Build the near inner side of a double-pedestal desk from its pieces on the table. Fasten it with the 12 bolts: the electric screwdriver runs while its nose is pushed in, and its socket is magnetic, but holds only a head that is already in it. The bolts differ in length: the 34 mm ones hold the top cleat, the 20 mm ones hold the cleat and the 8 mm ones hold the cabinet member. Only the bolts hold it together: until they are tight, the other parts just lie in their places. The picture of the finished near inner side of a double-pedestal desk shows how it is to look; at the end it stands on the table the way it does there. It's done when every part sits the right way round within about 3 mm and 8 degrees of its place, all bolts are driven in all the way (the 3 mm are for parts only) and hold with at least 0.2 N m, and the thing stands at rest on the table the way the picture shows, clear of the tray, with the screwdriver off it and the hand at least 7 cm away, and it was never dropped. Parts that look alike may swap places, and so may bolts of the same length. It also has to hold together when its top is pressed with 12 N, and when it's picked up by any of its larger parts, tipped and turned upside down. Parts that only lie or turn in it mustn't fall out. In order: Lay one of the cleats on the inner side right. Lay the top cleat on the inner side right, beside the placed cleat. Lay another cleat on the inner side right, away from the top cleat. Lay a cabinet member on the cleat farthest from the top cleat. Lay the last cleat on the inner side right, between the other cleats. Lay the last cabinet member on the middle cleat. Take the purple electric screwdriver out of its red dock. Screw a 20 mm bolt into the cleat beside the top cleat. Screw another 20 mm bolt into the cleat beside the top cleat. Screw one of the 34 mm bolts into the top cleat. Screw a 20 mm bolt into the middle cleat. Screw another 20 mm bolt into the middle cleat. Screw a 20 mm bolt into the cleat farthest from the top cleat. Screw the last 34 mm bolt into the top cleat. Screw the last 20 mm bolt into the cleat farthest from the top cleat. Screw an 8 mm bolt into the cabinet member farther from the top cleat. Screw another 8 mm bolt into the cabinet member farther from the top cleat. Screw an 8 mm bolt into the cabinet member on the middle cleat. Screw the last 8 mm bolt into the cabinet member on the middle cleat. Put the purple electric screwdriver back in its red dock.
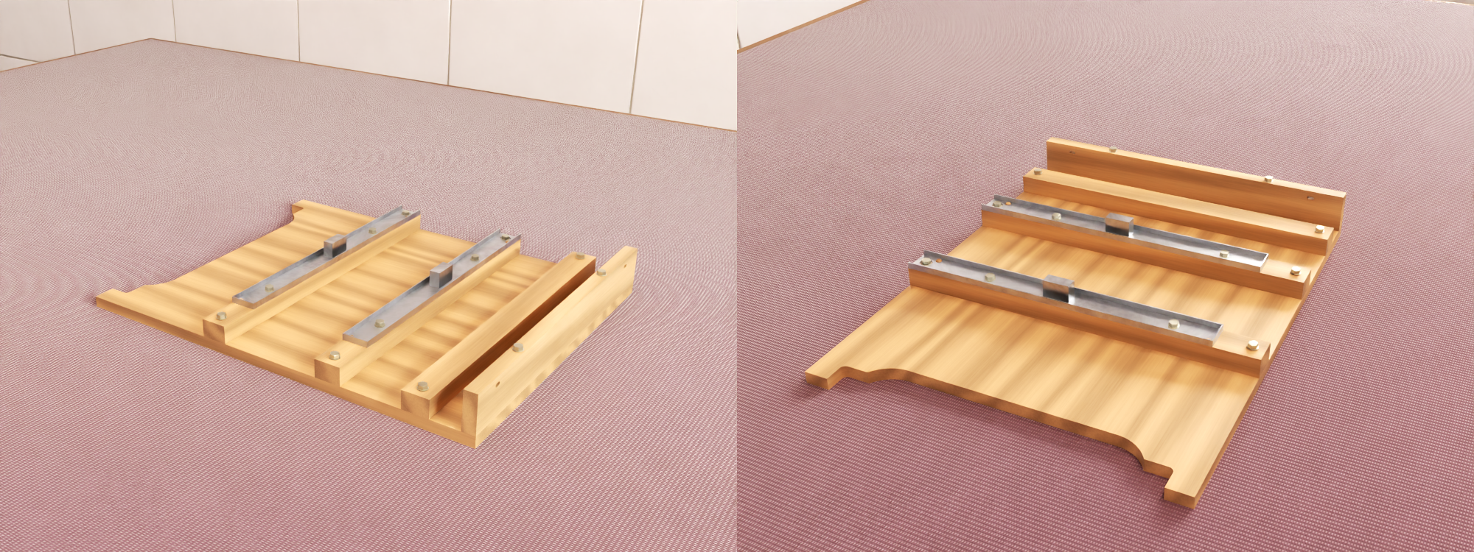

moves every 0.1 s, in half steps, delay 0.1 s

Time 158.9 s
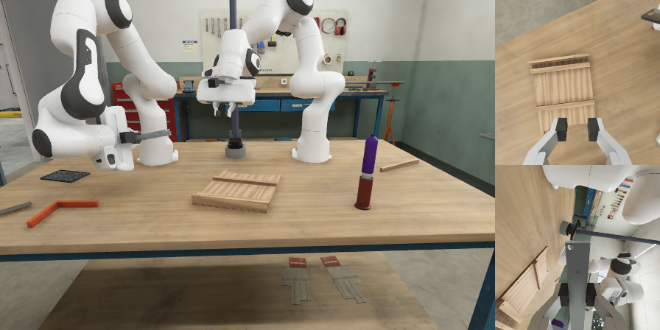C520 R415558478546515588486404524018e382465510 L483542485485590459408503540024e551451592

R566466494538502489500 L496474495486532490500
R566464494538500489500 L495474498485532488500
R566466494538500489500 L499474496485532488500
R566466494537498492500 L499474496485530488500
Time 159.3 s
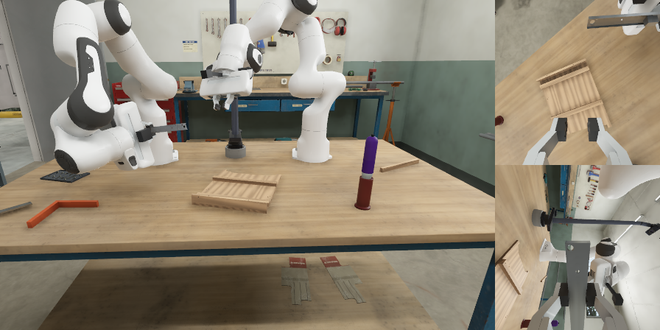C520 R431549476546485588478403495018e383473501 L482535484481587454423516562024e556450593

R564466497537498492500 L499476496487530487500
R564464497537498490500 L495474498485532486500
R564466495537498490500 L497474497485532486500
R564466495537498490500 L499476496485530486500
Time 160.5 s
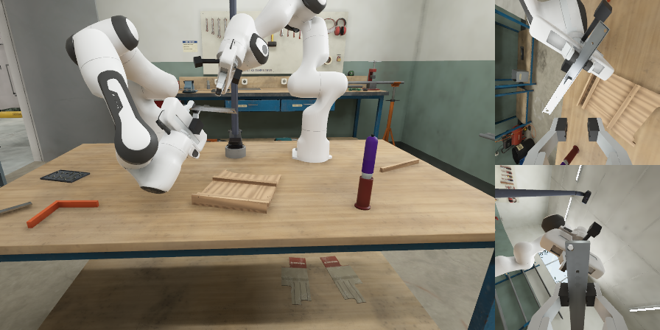C520 R463532474533429563466429438018e391486491 L481522482472577443486555582024e564447593

R500500500 L499492498484528484500
L499492496483528482500
L497490497483528482500
L497492497483526482500
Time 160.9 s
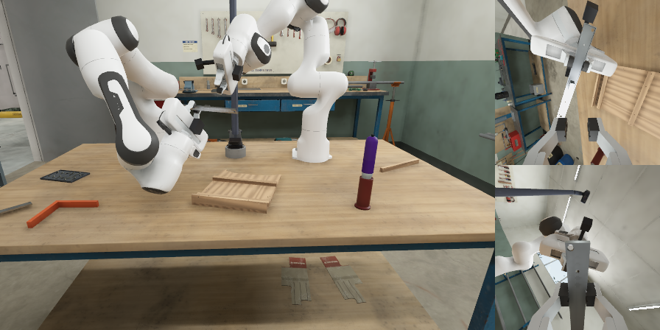C520 R464532474533429562466430438018e391486491 L480520481469574440513566574024e565446591

L495498491487522486500
L493506486490518489500
L490516478493512492500
L490520476496508495500
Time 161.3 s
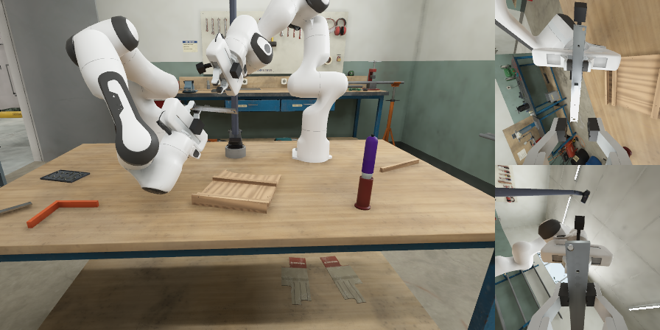C520 R464532474533429562466430438018e391486491 L479520479467571438531570564024e564446587

L490518478
L493514486
hold
hold
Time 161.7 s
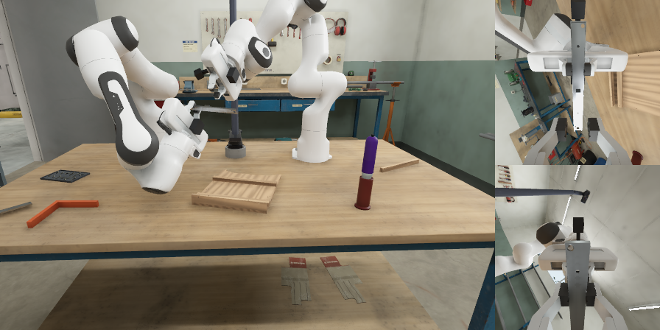C520 R464532474533429562466430438018e391486491 L478524475467571438534570563024e561446583

hold
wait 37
L500502500
L497506499
L496510495
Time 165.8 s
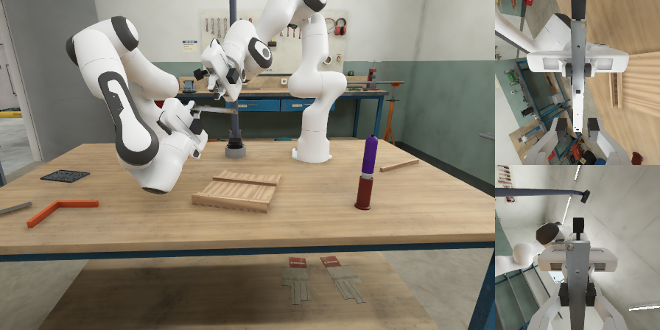C520 R464532474533429562466430438018e391486491 L477524475467571438534570563024e560446583

L494514489498500501500
L492518484
L489524480
L488526479
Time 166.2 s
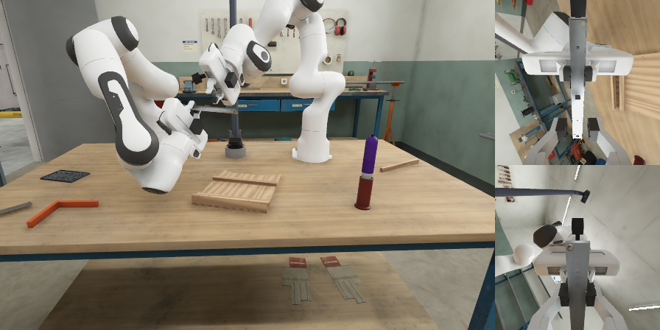C520 R464532474533429562466430438018e391486491 L476528472467571437533571562024e556447579

L489522480
L492518484
L494514489
L495510491
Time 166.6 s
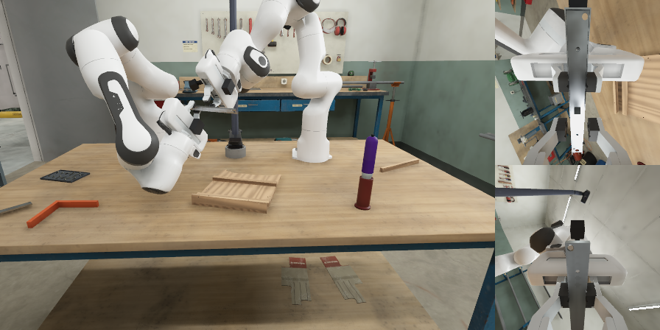C520 R464532474533429562466430438018e391486491 L474532468467571437533571562024e551448575

hold
L499502496500500500476
hold
hold
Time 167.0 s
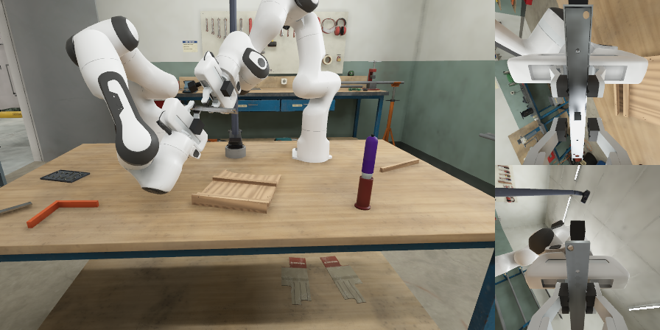C520 R464532474533429562466430438018e391486491 L473533468467571437533571562018e550448574

hold
hold
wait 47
R500500500500500500522
hold
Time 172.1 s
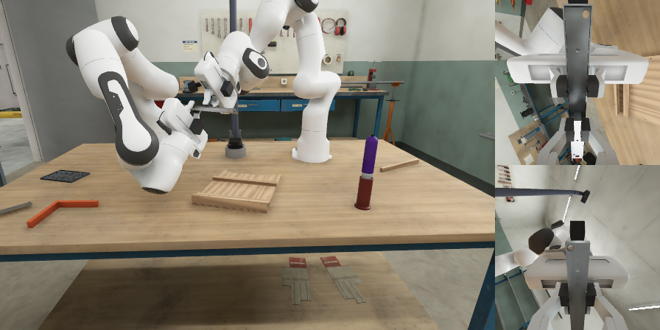C520 R464532474533429562466430438018e391486491 L473533468467571437533571562007e550448574

hold
hold
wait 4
R499502498
R497506497
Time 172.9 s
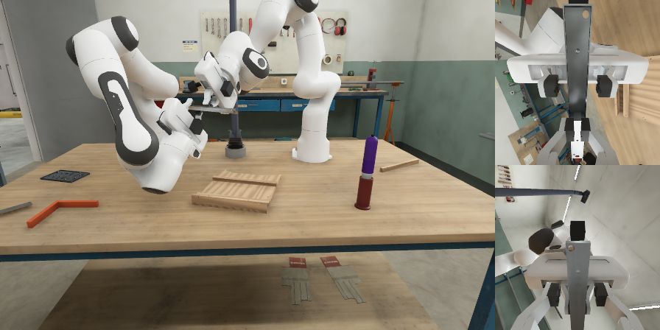C520 R464532474533429562466430438040e391486491 L473533468467571437533571562007e550448574

R495512491
R490518482
R487526473 L503502501
R482532466 L503502503
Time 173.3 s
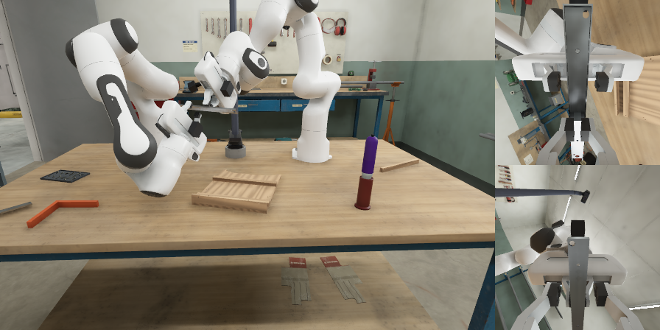C520 R462535471533429562466430438040e391490489 L473533468467571437533571562007e550448574

R479536463 L511504509502500499500e516494497
R476534462 L524506521506498500500
R480528465 L541510533513498500500
R487518475 L553516543516496499500e556484521
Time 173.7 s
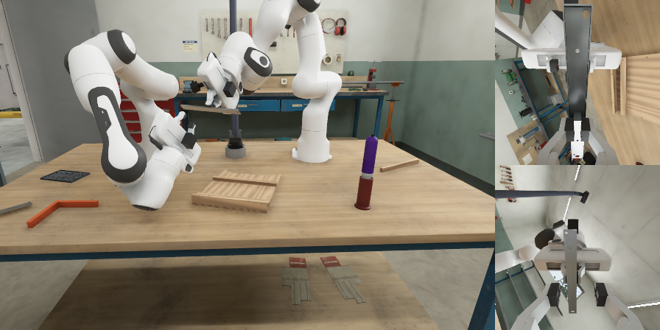C520 R458541464533429562466429438040e389497487 L476534470467571438533570564007e553447574

R494510483 L561522549520494495500
R497504492 L564532556525492493500
L567542555529492492500
R500500500 L564560550533492491500
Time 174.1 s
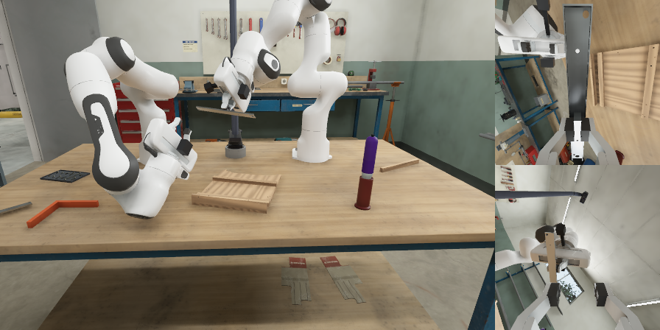C520 R456544460533429562466429438040e389502485 L488538480470580448532560574007e566444578

L555576544534490488500
L545590540533490486500
L538594536533492485500
L530596526531492485500
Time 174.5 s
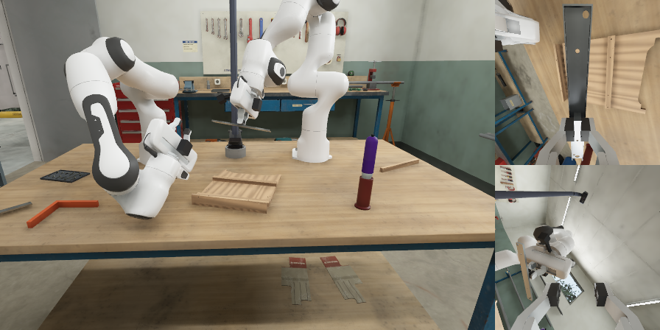C520 R456544460533429562466430438040e389502485 L500553489479592466530539587007e572443576

L523598518529492486500
L515600507526492485500
L506600500525494485500
L500594494521494487500
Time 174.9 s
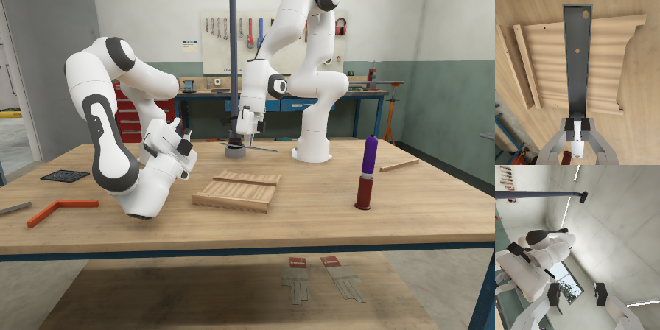C520 R456544460533429562466430438040e389502485 L505576493493599488527514595007e565446551

L497586492518496490500
L497572492512498492500
L496556495507498496500
L499536496
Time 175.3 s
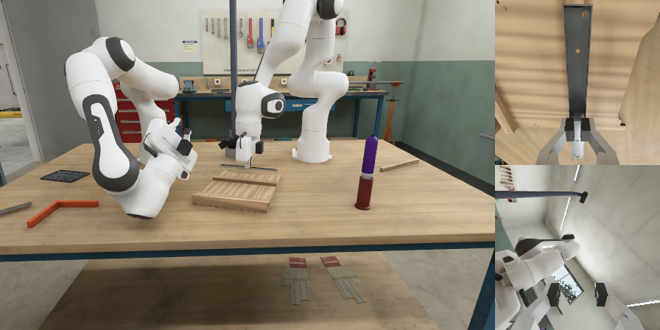C520 R456544460533429562466430438040e389502485 L504593492501600499525500597007e561454532

L500522500
hold
L500502500
hold
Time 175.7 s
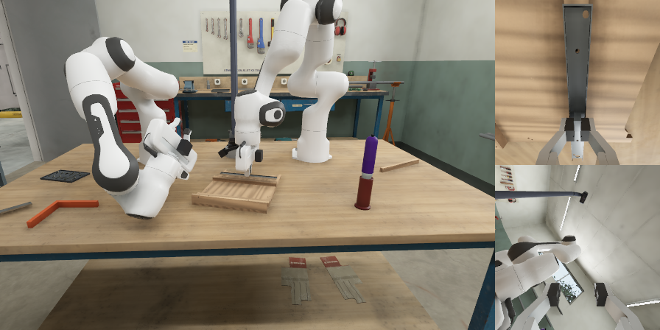C520 R456544460533429562466430438040e389502485 L504597492501600500525500597007e559456530

hold
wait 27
L500502500
L499506498
L499510498502502499500
